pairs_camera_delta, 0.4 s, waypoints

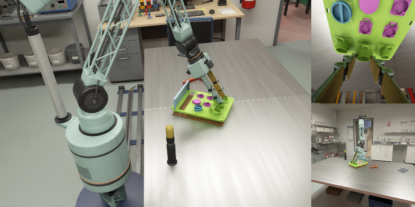R 348 -39 1475, 56 79 24, 45 -54 71, 45. Base. Camera 1708, -9 -82 -57

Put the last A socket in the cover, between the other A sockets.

position x=+4 y=+4 z=+0 rotation rx=+2.0 ry=-1.9 rz=+2.3 grip=-9
